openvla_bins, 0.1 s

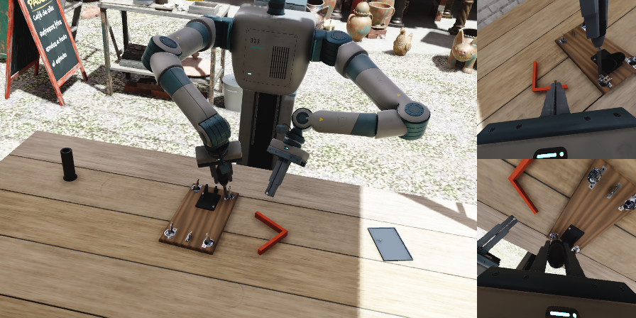R -49 59 1421, 6 52 85, -99 14 -2, 33. L 103 108 1463, -41 91 -1, -76 -34 56, 2. Base. Camera 982, 8 -84 -54

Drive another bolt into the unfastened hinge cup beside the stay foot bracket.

131 120 118 127 130 125 45 128 128 128 128 128 128 0 128 128 128
